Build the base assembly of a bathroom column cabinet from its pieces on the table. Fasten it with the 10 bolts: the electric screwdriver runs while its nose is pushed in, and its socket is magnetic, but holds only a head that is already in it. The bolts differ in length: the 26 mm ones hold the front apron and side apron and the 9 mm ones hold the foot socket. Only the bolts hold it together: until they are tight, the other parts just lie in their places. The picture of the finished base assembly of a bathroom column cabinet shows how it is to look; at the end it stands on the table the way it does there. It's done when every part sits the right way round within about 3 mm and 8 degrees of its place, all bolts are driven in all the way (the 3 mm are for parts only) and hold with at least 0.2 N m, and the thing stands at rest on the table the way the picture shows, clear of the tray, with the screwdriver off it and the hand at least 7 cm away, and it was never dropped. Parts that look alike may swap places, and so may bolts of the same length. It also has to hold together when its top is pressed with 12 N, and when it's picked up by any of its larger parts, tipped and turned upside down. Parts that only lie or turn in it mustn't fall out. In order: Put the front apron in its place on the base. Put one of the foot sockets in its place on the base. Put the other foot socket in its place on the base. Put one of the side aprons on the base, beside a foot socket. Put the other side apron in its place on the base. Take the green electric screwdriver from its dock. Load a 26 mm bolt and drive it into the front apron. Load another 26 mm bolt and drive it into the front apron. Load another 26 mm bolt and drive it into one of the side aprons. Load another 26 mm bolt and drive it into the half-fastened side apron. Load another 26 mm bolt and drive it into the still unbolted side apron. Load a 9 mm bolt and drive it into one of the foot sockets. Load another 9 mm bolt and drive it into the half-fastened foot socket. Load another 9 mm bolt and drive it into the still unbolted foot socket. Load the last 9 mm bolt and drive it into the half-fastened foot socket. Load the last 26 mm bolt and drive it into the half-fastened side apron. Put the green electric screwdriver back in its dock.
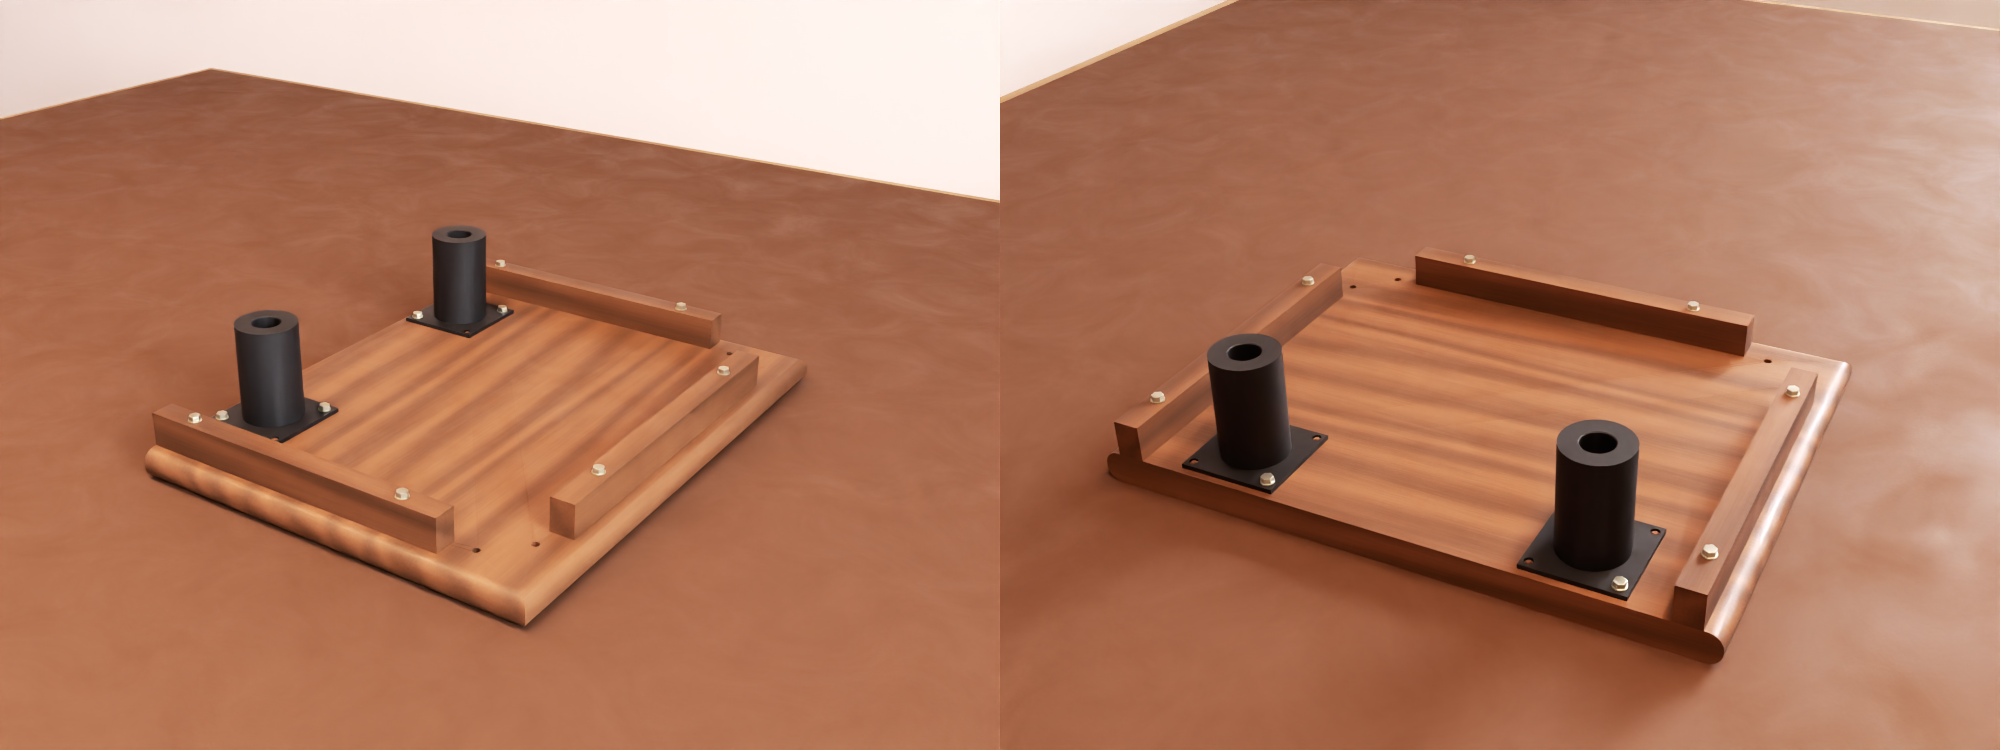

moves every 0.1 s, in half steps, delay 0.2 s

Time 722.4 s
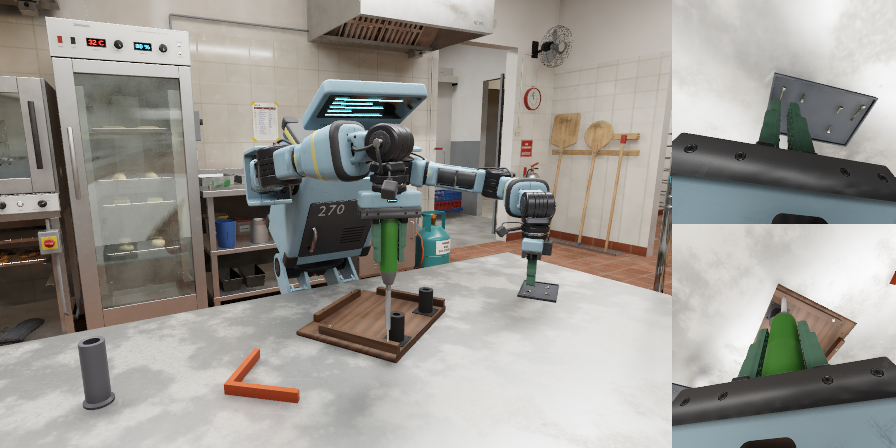C511 R527557444500600500401500488034e470514494 L634598527500600500549500587009e637537604

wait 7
R500496500
R500494500
R500494500
R499494502
R499494502
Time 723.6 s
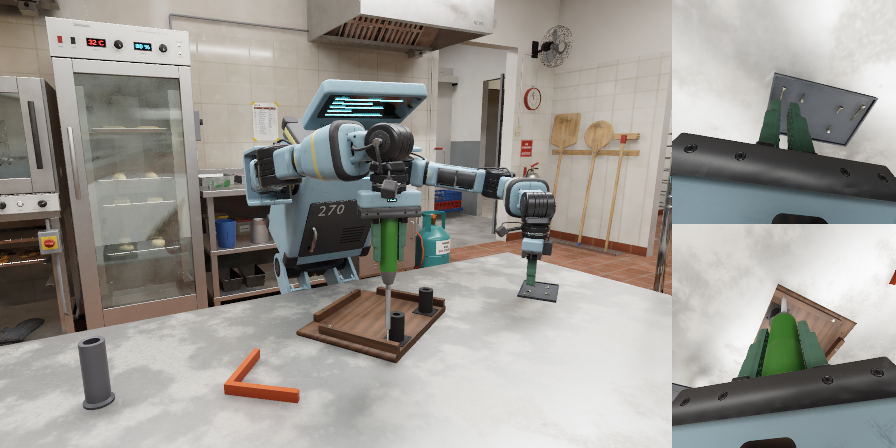C511 R527557444500600500401500488034e470514494 L634598527500600500549500587009e637537604

hold
hold
R500498500
hold
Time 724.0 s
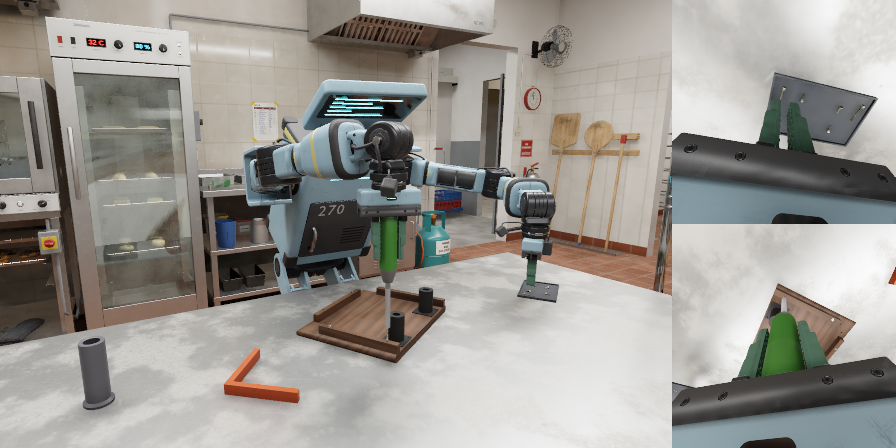C511 R527556444500600500401500488034e469514494 L634598527500600500549500587009e637537604

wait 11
R500500500
R498502499
R497506501
R499508502
R500508500
R498508499
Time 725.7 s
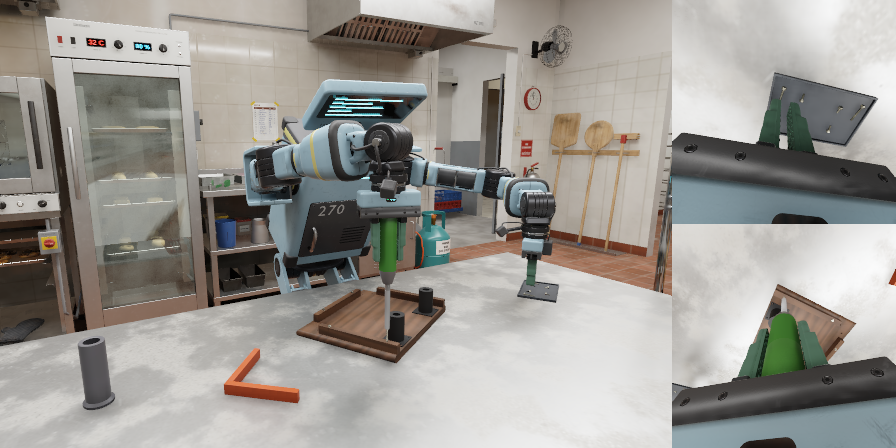C511 R527557444500600500401500488034e469515494 L634598527500600500549500587009e637537604

R499508502
R499508502
R500508500499500502500
R500508500
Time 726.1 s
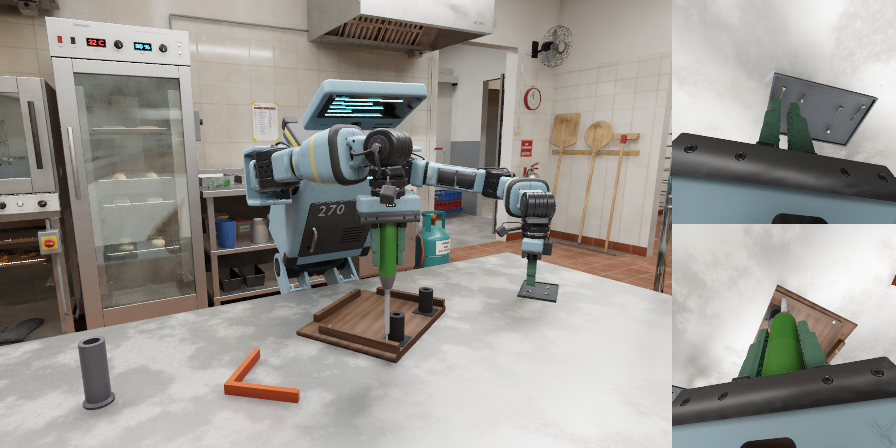C511 R526559444500600500401500488034e468516494 L634598527500600500549500587009e637537604

R500508500
R500508500
R498508499
R500498500
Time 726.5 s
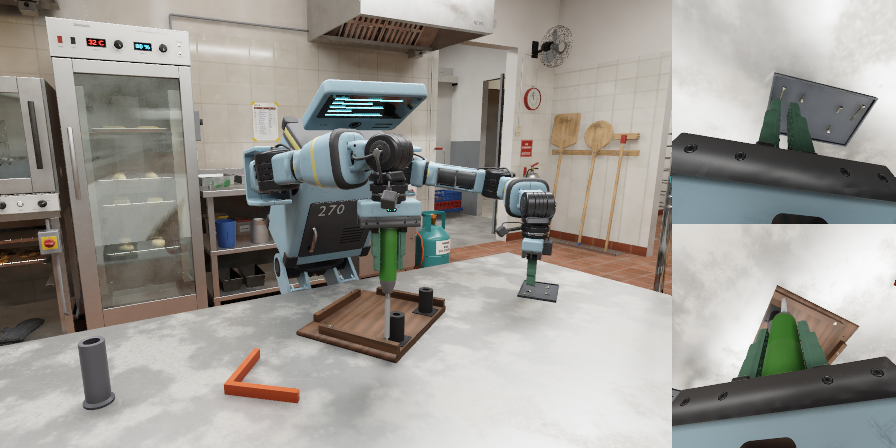C511 R527562444500600500401500488034e468517494 L634598527500600500549500587009e637537604

hold
hold
hold
hold
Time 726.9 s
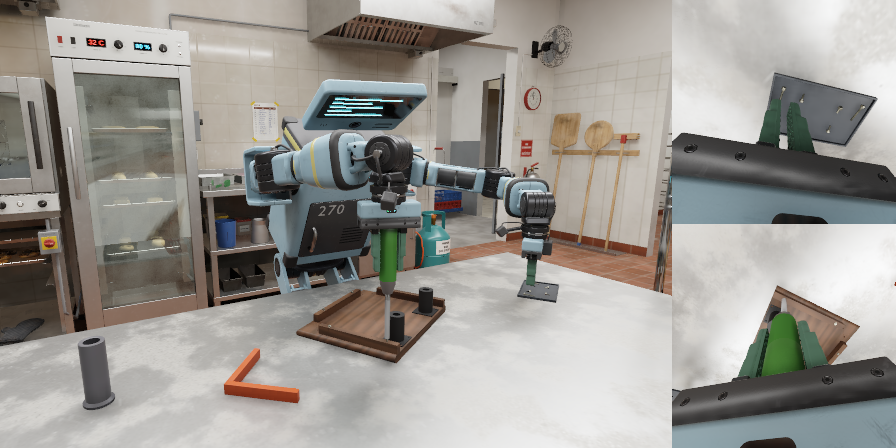C511 R527562444500600500401500488034e469517494 L634598527500600500549500587009e637537604

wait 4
R498500499
R498504499
R498508499
R500510500
